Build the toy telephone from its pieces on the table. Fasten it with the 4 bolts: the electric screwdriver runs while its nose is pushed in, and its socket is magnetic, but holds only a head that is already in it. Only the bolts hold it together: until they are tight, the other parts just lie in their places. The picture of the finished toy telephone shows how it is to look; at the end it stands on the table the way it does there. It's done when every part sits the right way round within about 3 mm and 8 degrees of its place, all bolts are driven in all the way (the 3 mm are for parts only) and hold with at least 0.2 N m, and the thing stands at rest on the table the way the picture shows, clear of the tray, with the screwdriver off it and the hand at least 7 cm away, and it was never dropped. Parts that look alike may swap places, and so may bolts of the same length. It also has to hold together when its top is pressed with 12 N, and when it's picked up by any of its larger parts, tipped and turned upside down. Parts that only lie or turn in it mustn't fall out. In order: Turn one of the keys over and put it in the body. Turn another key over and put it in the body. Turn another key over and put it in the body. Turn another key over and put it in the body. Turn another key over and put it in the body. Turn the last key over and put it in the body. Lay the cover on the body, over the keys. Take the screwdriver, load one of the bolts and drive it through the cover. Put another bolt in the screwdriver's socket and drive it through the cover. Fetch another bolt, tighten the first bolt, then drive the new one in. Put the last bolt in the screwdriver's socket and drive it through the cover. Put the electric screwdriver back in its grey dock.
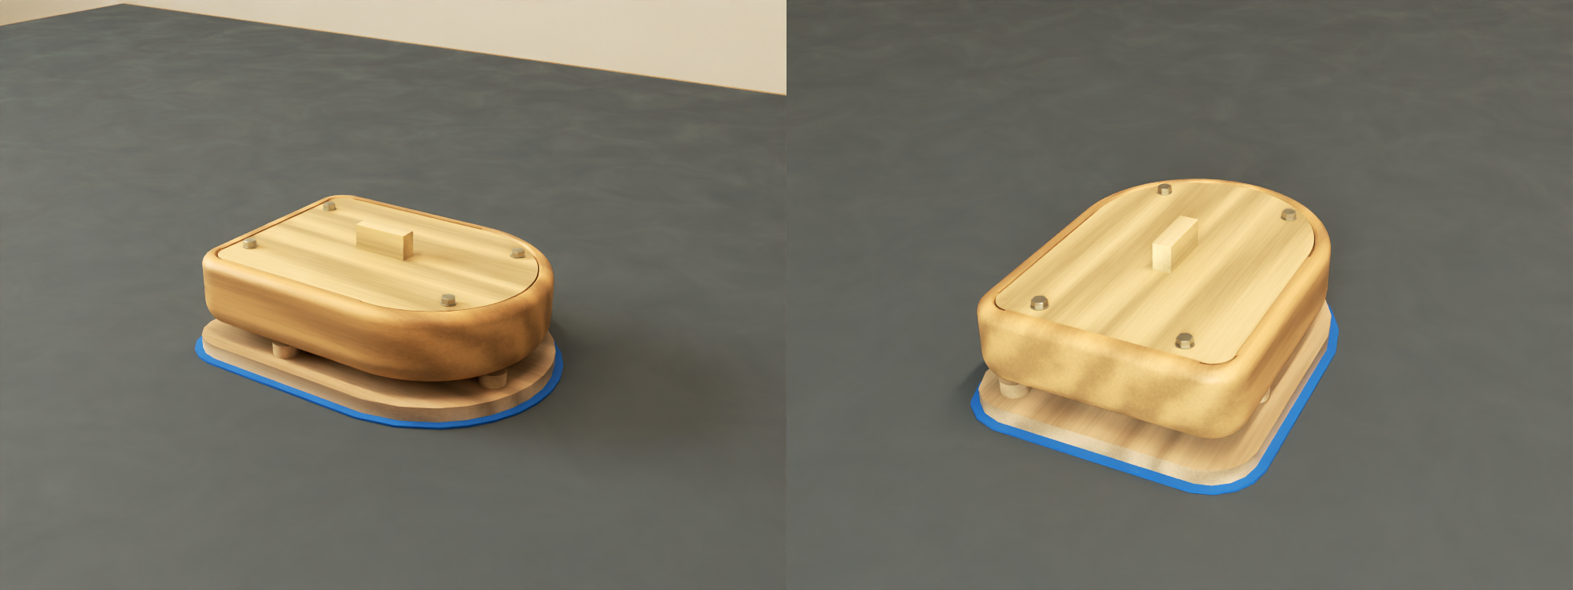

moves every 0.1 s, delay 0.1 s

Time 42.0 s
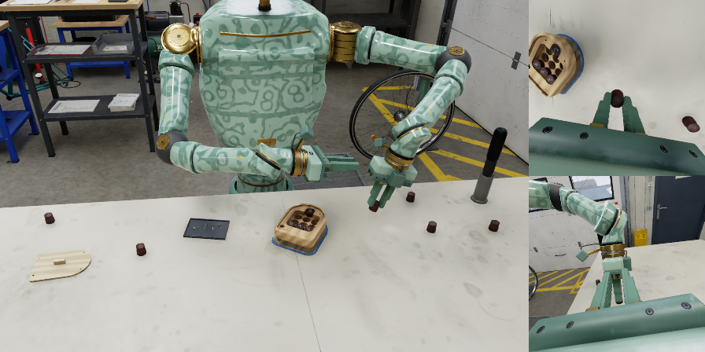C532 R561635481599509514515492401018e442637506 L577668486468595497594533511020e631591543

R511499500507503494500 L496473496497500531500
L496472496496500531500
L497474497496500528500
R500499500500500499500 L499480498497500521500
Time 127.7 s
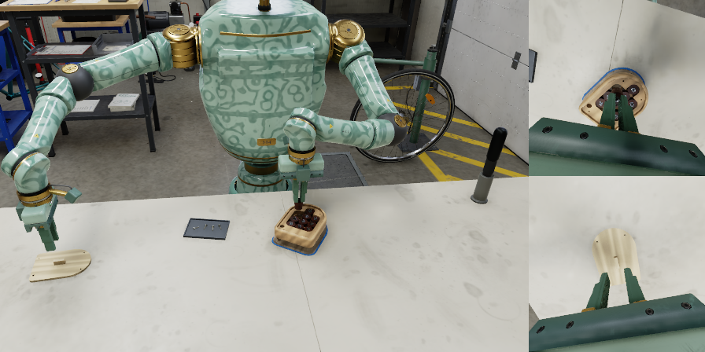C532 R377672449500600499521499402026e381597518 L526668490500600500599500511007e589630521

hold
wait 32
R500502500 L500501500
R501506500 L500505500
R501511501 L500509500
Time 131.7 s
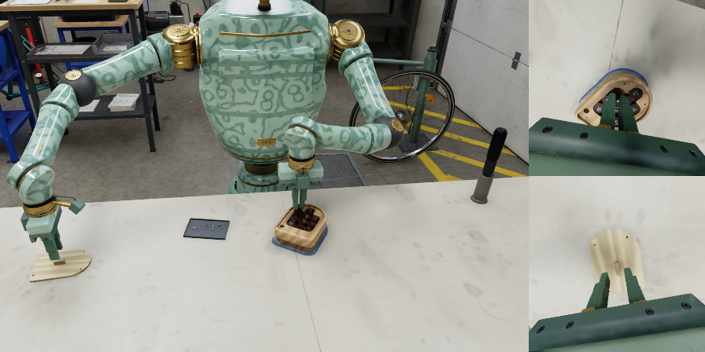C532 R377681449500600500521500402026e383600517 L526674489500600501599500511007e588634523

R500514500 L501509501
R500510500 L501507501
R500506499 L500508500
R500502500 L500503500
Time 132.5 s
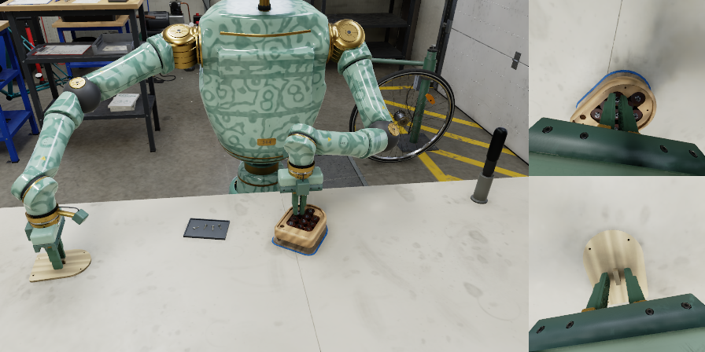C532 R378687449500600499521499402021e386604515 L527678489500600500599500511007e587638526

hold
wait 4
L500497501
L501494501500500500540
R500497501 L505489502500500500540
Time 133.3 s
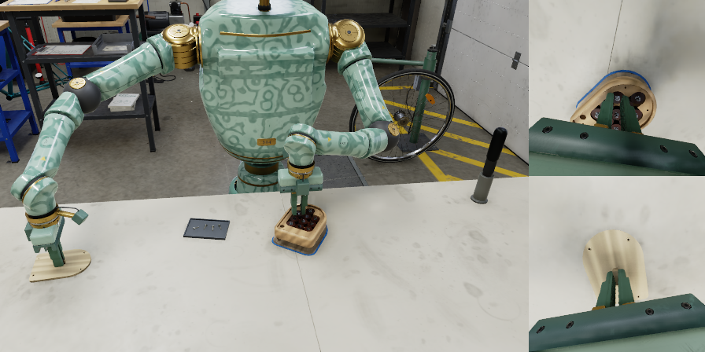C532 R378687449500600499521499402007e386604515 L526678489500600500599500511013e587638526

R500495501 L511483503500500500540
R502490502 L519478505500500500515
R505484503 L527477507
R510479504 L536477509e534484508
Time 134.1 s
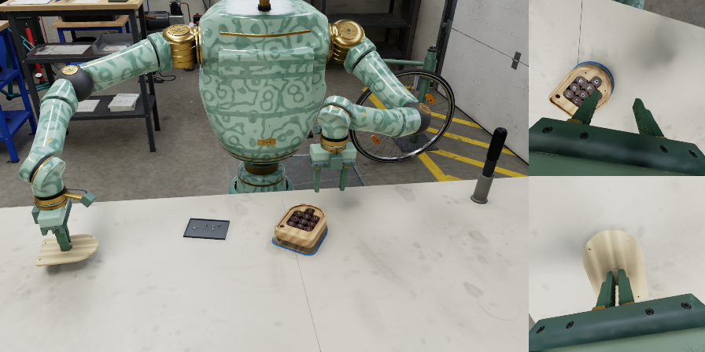C532 R385675451500600499522499402007e380597520 L549661494500600499599500511058e610625530

R542486514500494500500 L544478511501500500500
R545492514500492499500 L544477511
R547497515501491499500 L544479511e527481529
R548499515501490500500 L544479510
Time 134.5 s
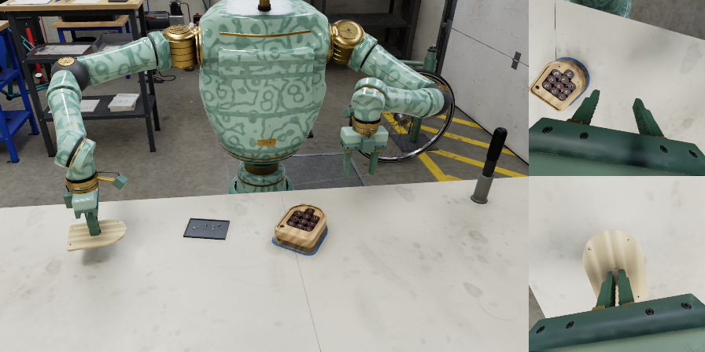C532 R403669457500600499530499405007e378593522 L569651499500600500599500511058e625615542

R548499514500489500500 L545480511
R549499514500489499500 L546479511
R549500515501490499500 L546478510
R549501515501490500500 L545478509e513479532
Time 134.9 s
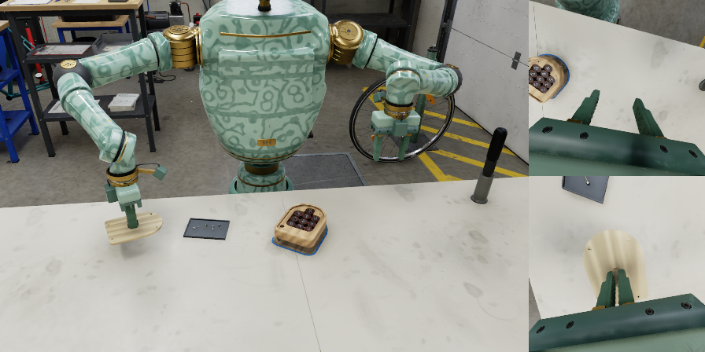C532 R425668463500600499545499411007e381594518 L589642504500600500599500511058e635606557

R549501515500489500500 L544479509
R549500516500489499500 L544480510
R549498517500490499500 L545480512
R549498517500490500500 L545479513
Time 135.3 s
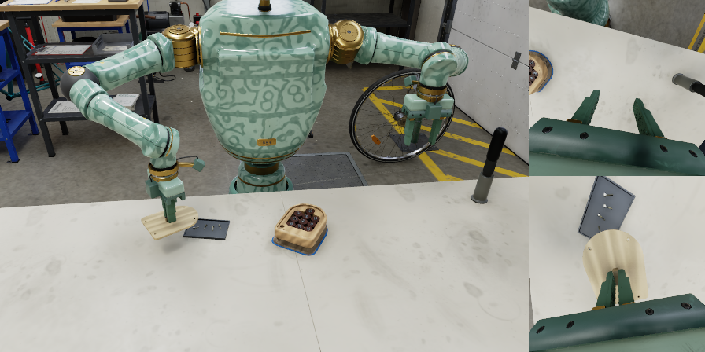C532 R447669470500600500559500419007e389596510 L608633508500600500599500511058e640595571

R549499515500489500500 L546479513
R549500514500490499500 L546479511
R549500514500490499500 L545480510
R549501515500489500500 L545482510
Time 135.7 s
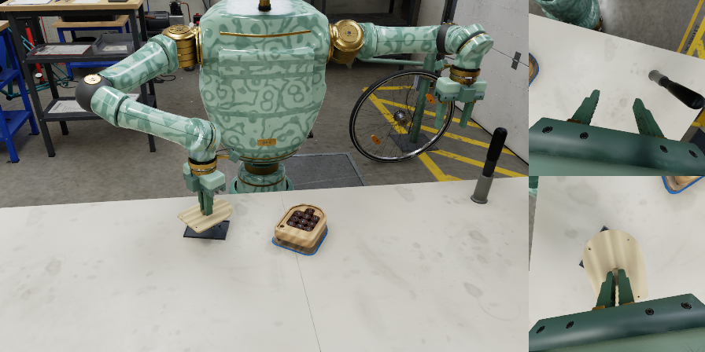C532 R469669477500600500571500430007e402598500 L629623513499600500599501511058e641583583

R548500514500489500500 L547485510
R547500514500490499500 L547490510
R546500515500490499500 L546496510
R543500514500491499500 L540502509
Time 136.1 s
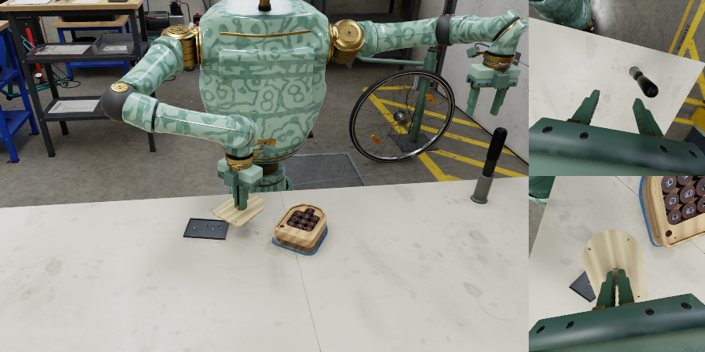C532 R490669483500600500582500442007e420600492 L649617518499600500599501511058e640579587

R539499513500492499500 L533507508
R529500510500493500500 L523508506
R519500506500495500500 L514507503
R511499503 L506504501
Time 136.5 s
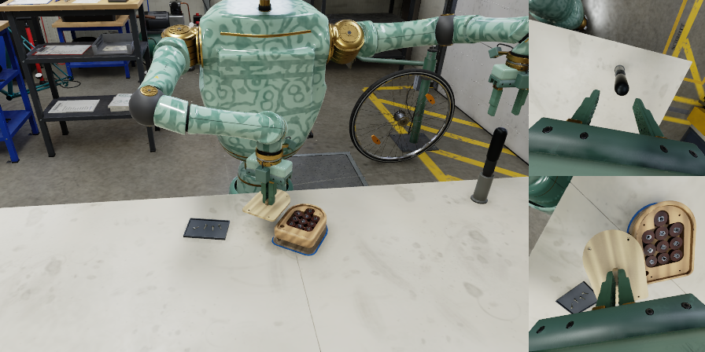C532 R507669489500600500588500453007e436600489 L664619521499600500599501511058e640579588

R504499502 L501501501
L500500501
hold
hold
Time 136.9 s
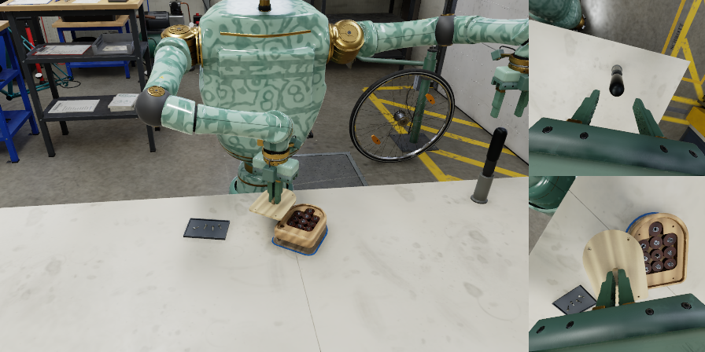C532 R510669490500600500589500455007e439601489 L666620522500600500599500511058e640579588

hold
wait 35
R502500499
R505500497
R511500494
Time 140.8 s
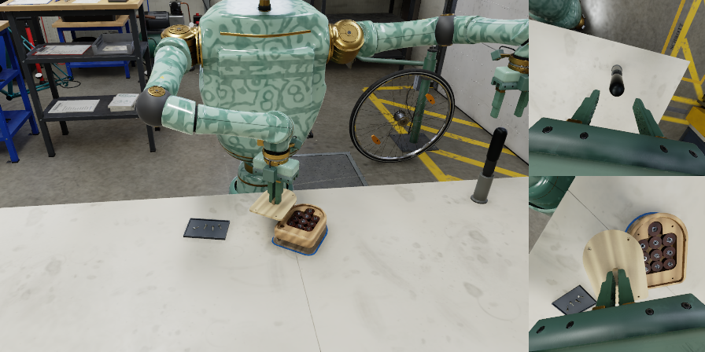C532 R511669489500600500589500455007e439601489 L666620522500600500599500511058e640579588

R518501490
R523501488499500499500
R526501487
R525502487
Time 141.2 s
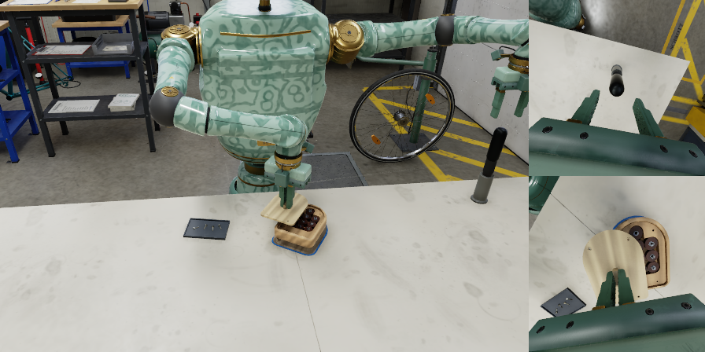C532 R519670485501600500589499455007e447601489 L666620522500600500599500511058e640579588

R522504489
R517506492
R510508496
R504508499
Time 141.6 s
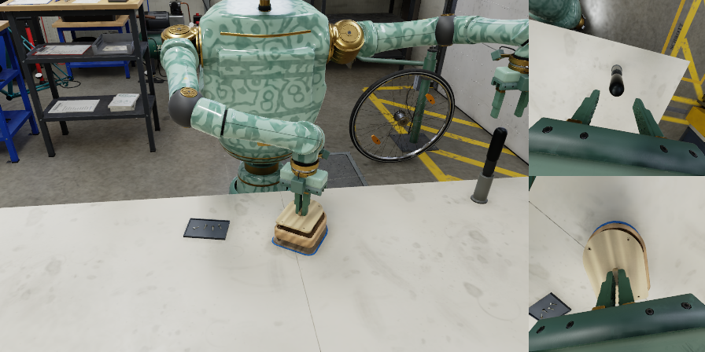C532 R528672480501600500589499455007e457602491 L666620522500600500599500511058e640579588

R501506500
R500505500
R500505500
R500503500
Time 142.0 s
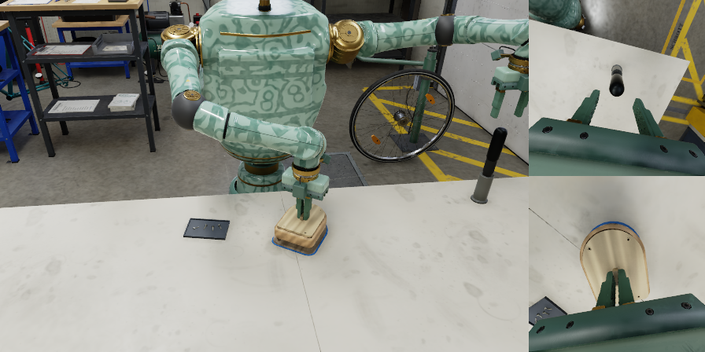C532 R529675480501600499589499455007e459604491 L666620522500600500599500511058e640579588

R500502501
R500502501501500500514
R500502501501500500503
hold
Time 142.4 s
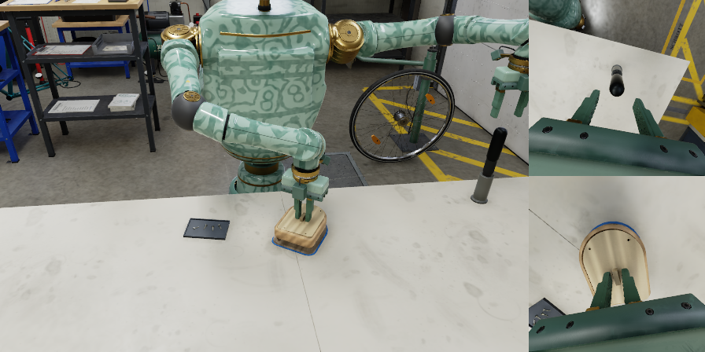C532 R529676480502600500589499455018e459605491 L666620522500600500599500511058e640579588

R498500501
hold
R498499500
hold
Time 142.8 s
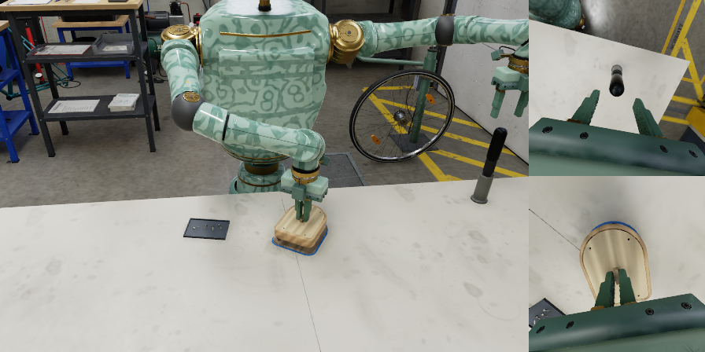C532 R529676480501600500589499455010e459605491 L666620522500600500599500511058e640579588

R501500501
R502500501
R502500501
R501499501
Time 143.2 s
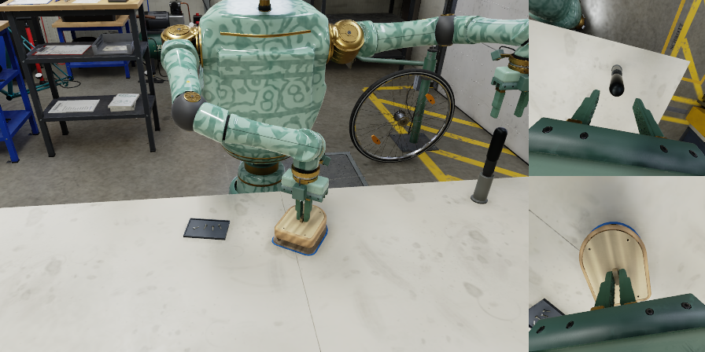C532 R529676480501600500589499455010e459605492 L666620522500600500599500511058e640579588

R499499500
R498500499
R497500499
hold
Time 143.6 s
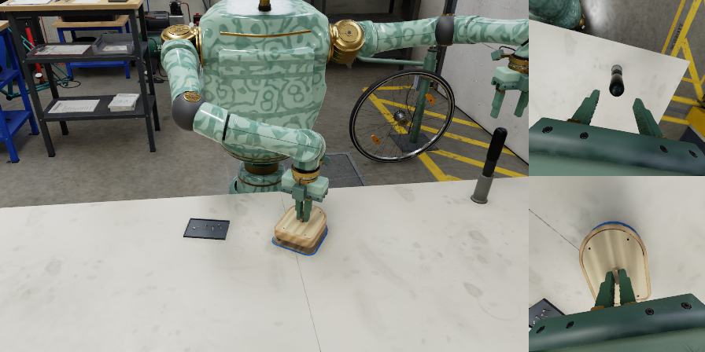C532 R529677480501600500589499455010e459605492 L666620522500600500599500511058e640579588

R500499501
R502499502
R503499502
R502499501
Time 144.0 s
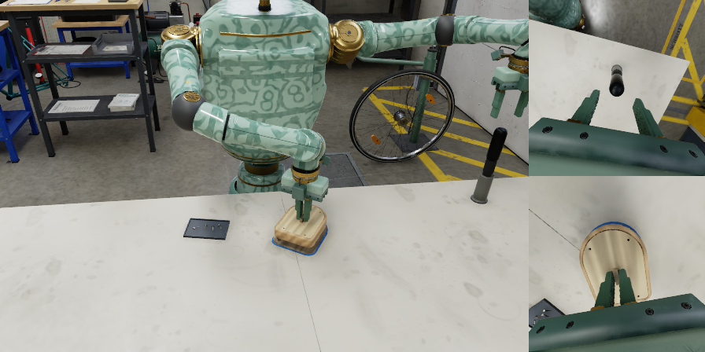C532 R529676480501600500589499455010e459605491 L666620522500600500599500511058e640579588

R499499500
hold
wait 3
R499500500
hold
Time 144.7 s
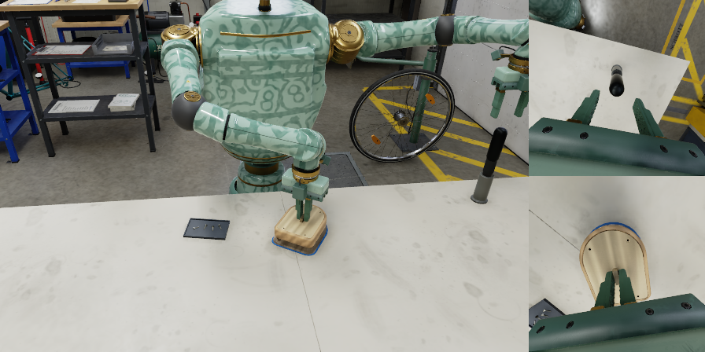C532 R529676480501600500589499455010e459605491 L666620522500600500599500511058e640579588

hold
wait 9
R500499500500500500503
R500500500
R500501500
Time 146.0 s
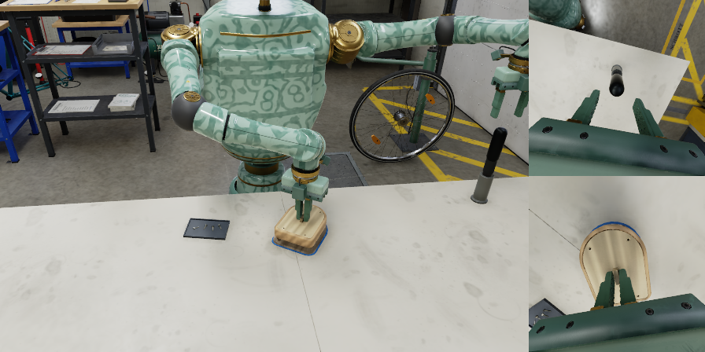C532 R529676480501600500589499455013e459605491 L666620522500600500599500511058e640579588

R500502501
R500502501
R500502500
R499502500
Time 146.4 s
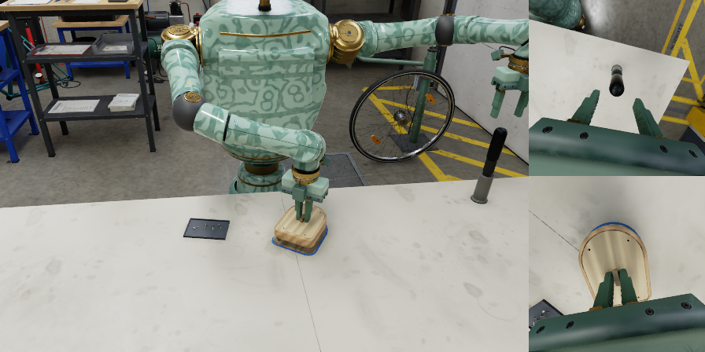C532 R529677480501600500589499455013e459605492 L666620522500600500599500511058e640579588

hold
R499502500500500500508
R499500500
R499498500
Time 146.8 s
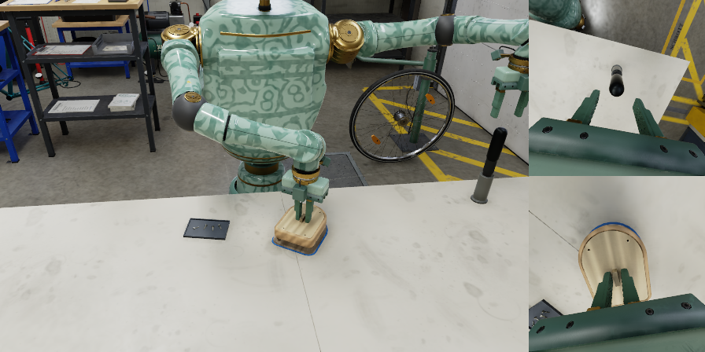C532 R529677480501600500589499455020e459605492 L666620522500600500599500511058e640579588

R498493500
R496487501500499500493
R488486501500496500500
R478488500499494500500
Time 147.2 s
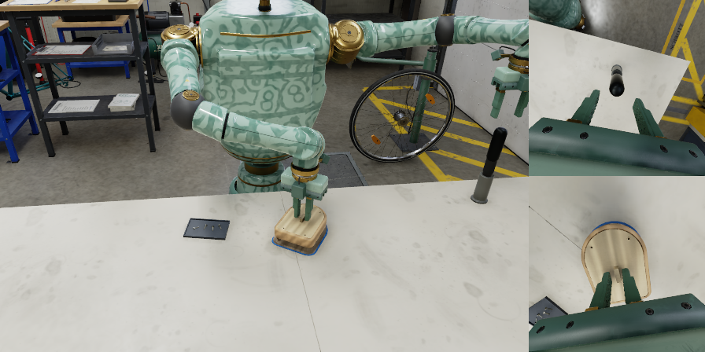C532 R528674480501600500590499456013e458603491 L666620522500600500599500511058e640579588

R467493501500491500500e467496496
R458499502500488500496
R453502502500487501500
R450503501500486501500
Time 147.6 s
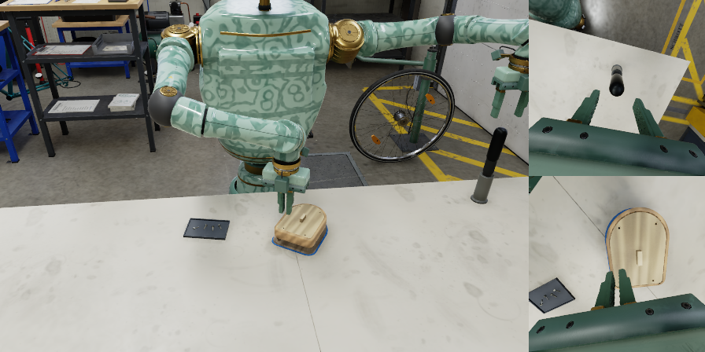C532 R514671481502600499595498468009e443601489 L666620522500600500599500511058e640579588

R449503502501486501500
R450503503501486501500
R450504502500486501500
R450504501500486500500
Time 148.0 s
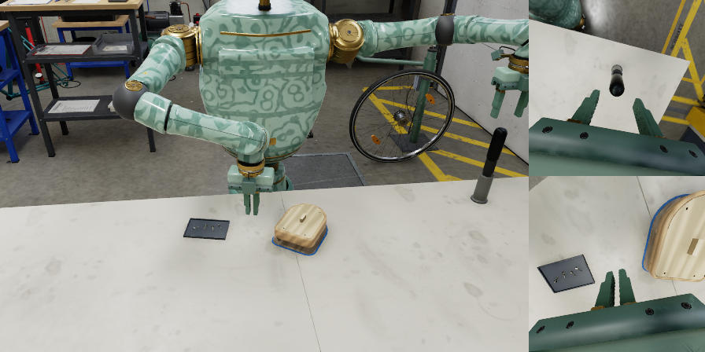C532 R492673481501600500599499489009e423597491 L666620522500600500599500511058e640579588

R455506500501487500500
R462509501501489501500
R473513501500493501500
R485515500500496501500
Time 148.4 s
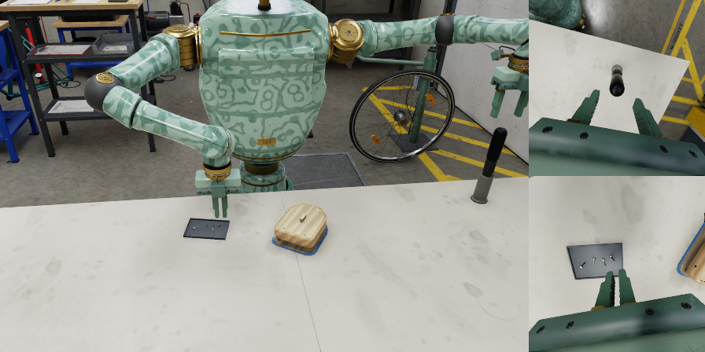C532 R473676481501600500600499509009e406595497 L666620522500600500599500511058e640579588

R493513500500498501500
R498510500
R499507501
hold
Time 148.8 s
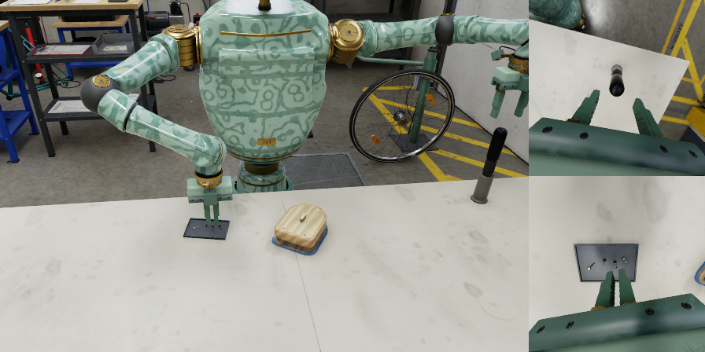C532 R468681481500600500599500513009e405597498 L666620522500600500599500511058e640579588

hold
hold
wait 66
R500502500500501500500 L500502500
R500506501500503500500 L499506500
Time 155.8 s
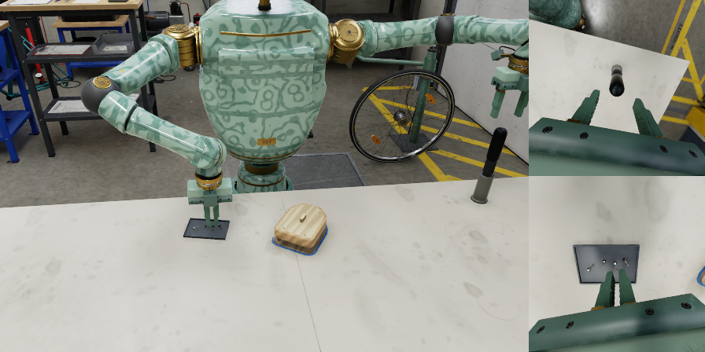C532 R468682481500600500599500513009e405598499 L666621522500600500599500511058e640579588

R499508501500504500500 L499513500
R499508501500504500500 L499519499
R500507501500503500500 L500523499
R500506500 L500524500
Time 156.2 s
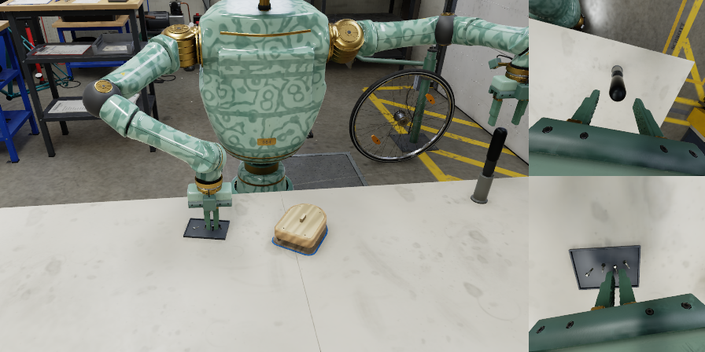C532 R468686482500600500600500507009e405600499 L666627521500600501599500511058e640579588

R500505500 L500523500
R500503501 L501520500
R500502501 L501518500
R500502501500500500491 L500517500
